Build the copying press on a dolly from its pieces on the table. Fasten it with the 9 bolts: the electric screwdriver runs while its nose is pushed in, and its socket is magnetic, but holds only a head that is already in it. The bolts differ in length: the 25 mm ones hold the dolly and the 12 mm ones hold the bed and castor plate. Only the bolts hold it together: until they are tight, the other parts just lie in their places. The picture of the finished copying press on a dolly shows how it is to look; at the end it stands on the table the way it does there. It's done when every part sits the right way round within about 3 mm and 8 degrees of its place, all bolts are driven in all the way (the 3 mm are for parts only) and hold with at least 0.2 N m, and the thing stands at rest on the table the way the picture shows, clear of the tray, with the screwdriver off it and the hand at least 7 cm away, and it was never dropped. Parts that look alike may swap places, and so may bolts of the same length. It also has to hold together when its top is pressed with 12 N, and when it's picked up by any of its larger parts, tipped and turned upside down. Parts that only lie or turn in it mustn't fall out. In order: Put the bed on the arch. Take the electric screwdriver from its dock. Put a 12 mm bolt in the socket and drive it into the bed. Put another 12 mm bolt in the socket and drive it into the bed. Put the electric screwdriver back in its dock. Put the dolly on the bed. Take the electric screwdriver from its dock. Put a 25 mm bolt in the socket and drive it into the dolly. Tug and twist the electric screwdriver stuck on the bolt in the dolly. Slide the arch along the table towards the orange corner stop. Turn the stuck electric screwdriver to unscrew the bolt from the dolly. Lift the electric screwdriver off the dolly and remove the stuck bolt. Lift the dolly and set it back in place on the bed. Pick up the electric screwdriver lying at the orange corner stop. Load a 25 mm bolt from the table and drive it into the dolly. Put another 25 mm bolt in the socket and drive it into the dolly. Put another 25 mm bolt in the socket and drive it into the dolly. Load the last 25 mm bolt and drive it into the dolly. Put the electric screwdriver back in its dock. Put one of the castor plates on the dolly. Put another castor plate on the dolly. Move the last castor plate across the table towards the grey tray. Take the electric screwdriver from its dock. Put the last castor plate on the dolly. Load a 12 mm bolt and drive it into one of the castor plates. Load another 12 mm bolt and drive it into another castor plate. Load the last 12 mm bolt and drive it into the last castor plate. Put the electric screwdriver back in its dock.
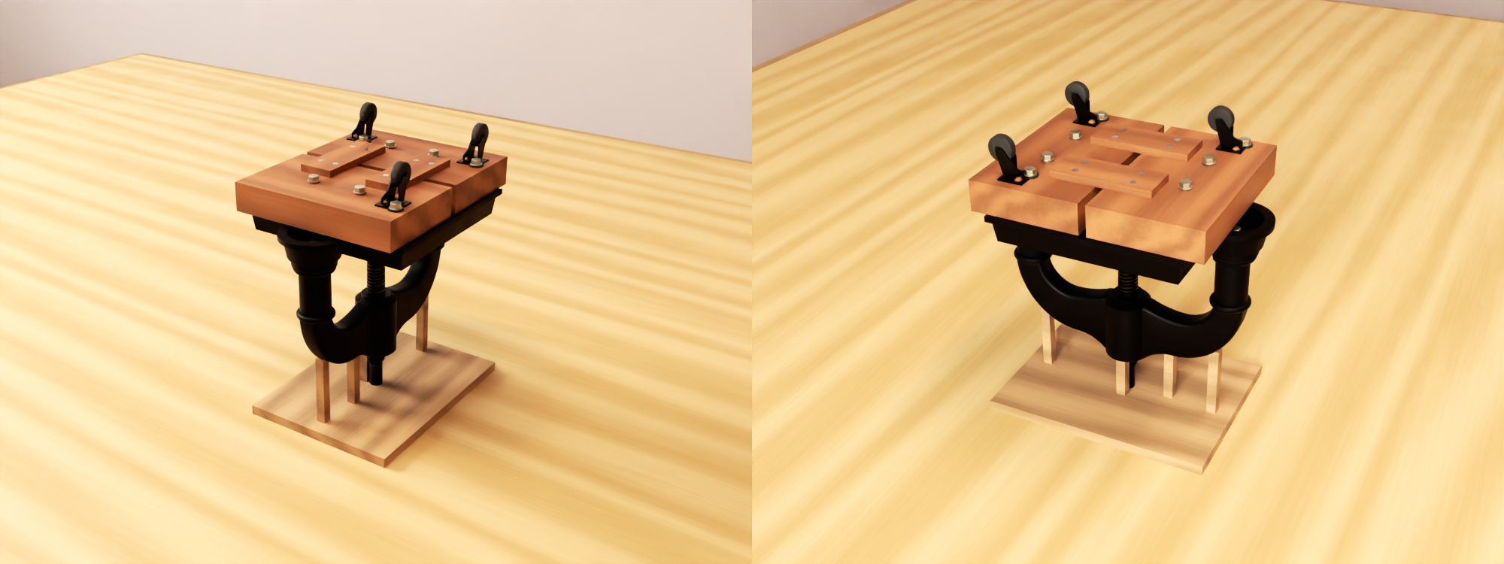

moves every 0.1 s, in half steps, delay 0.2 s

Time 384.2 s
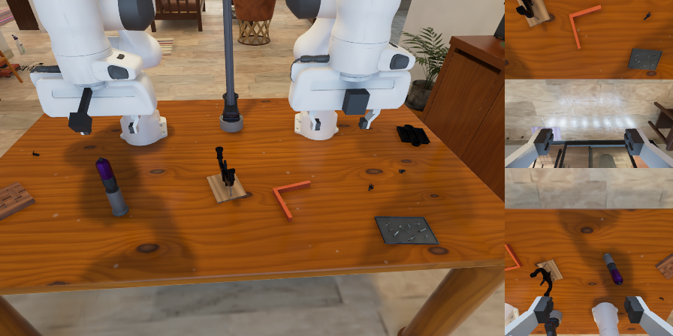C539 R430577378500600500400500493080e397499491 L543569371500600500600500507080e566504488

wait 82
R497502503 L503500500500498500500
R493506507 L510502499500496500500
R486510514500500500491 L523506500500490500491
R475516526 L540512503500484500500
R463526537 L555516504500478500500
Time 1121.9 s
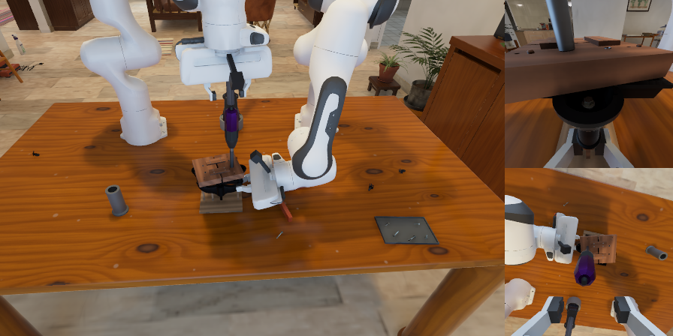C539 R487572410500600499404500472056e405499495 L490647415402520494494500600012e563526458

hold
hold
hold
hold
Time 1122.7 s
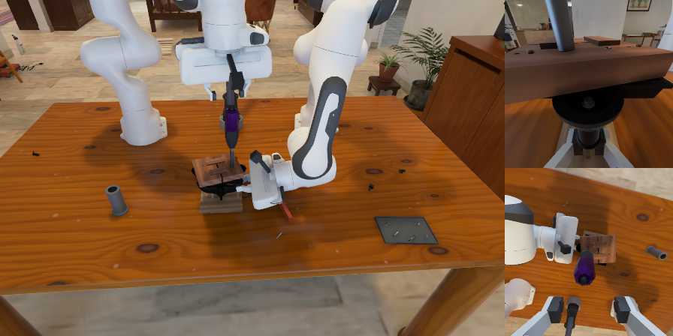C539 R487572410500600499404500472056e405499495 L490647415402520494494500600012e563526458

hold
hold
hold
hold
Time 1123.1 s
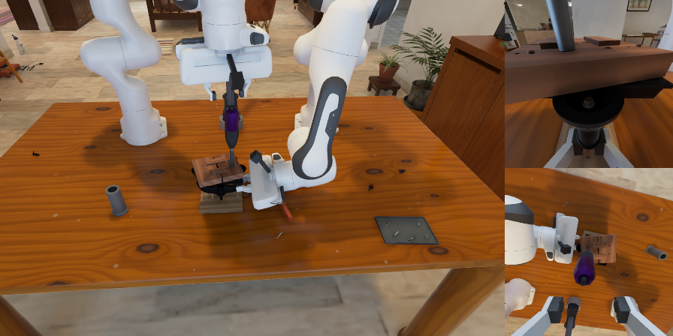C539 R487572410500600499404500472056e405499495 L490647415402520494494500600012e563526458

hold
hold
hold
hold
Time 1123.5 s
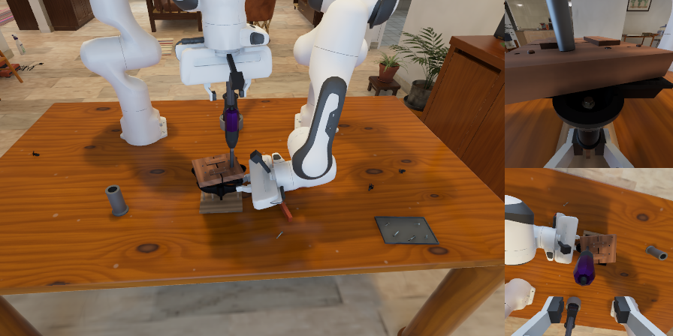C539 R487572410500600499404500472056e405499495 L490647415402520494494500600012e563526458

hold
hold
hold
hold
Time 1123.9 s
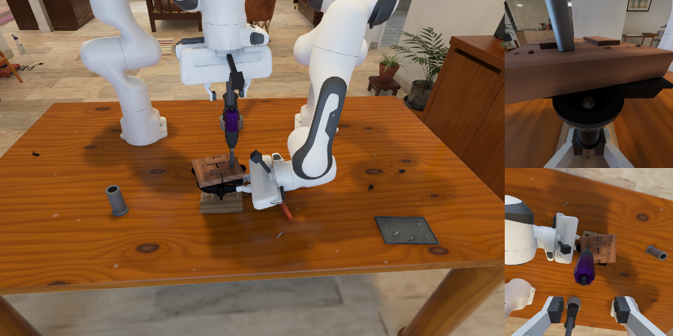C539 R487572410500600499404500472056e405499495 L490647415402519494494500600012e563526458

hold
hold
hold
hold
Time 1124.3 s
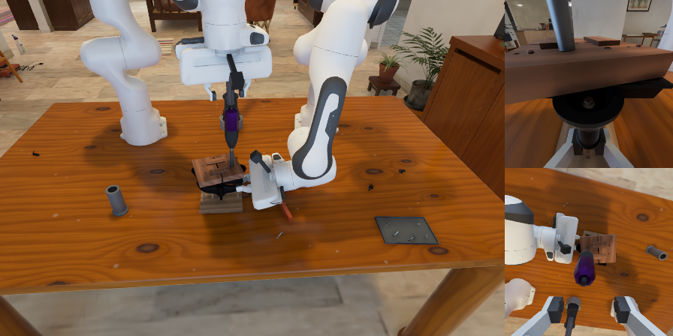C539 R487572410500600499404500472056e405499495 L490647415402519494494500600012e563526458

hold
hold
hold
hold
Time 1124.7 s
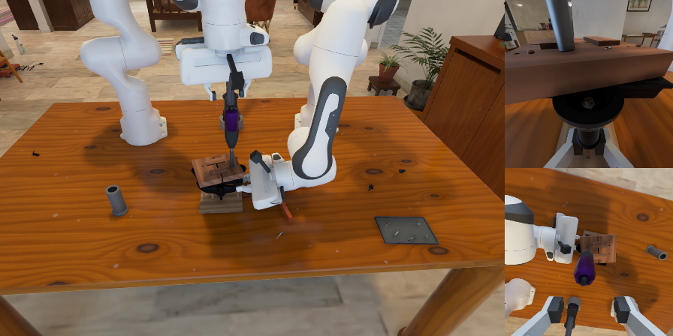C539 R487572410500600499404500472056e405499495 L490647415402519494494500600012e563526458

hold
hold
hold
hold
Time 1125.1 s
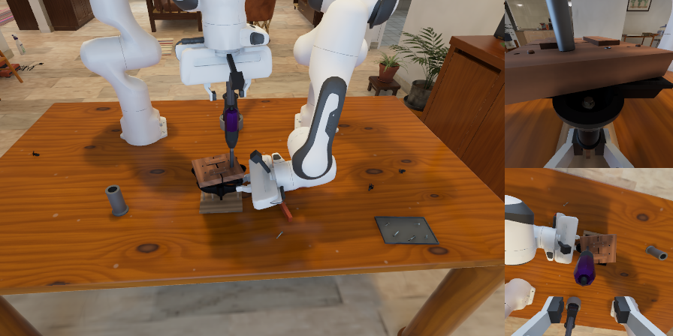C539 R487572410500600499404500472056e405499495 L490647415402520494494500600012e563526458

hold
hold
hold
hold
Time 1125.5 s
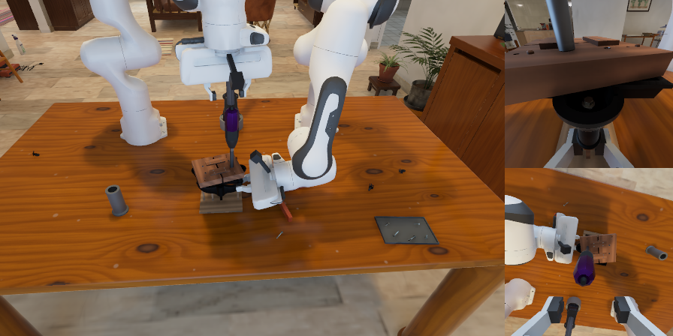C539 R487572410500600499404500472056e405499495 L490647415402519494494500600012e563526458

hold
hold
hold
hold
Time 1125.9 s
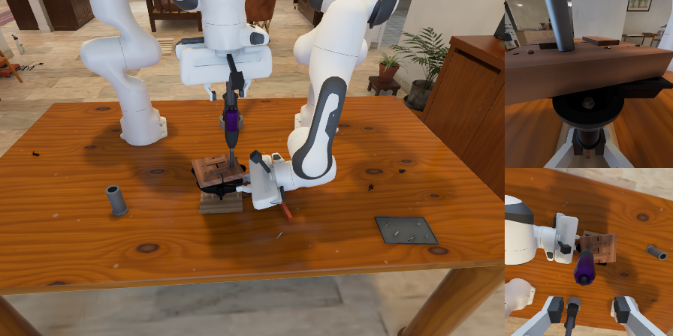C539 R487572410500600499404500472056e405499495 L490647415402519494494500600012e563526458

hold
hold
hold
hold
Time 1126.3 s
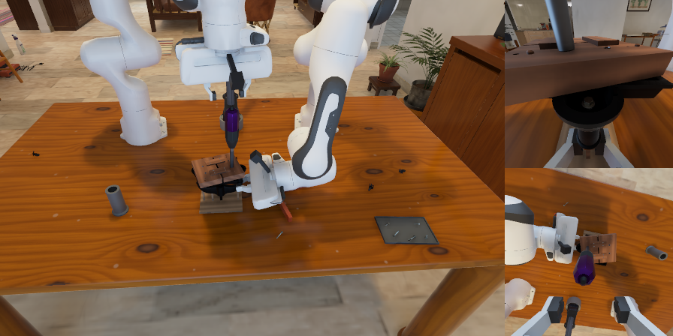C539 R487572410500600499404500472056e405499495 L490647415402520494494500600012e563526458

R501502499501496499500
R504508499503490500500 L499500501
R506514497506482503500
R507520496507478504500 L497500503
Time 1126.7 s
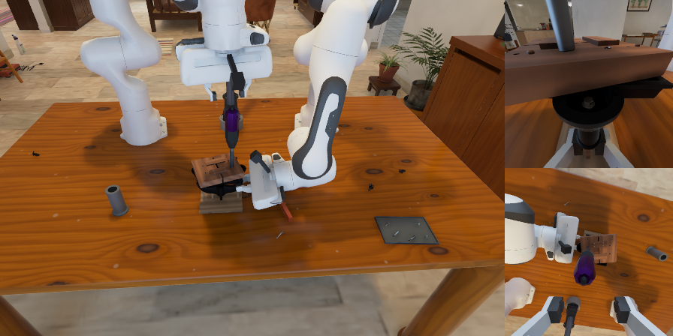C539 R488573409501600500405501470056e405499495 L490647415402520494494500600012e563526458

R506524494509478503500
R506528497507480501500 L496502501
R504530499504488501500
R503532500501494501500
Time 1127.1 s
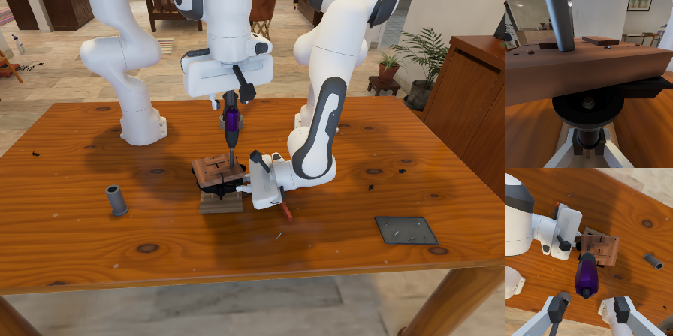C539 R489578409498600506411501454056e407501490 L490647415402520494494500600012e563526458

R500534500
R500530503
R497524503
R499516501
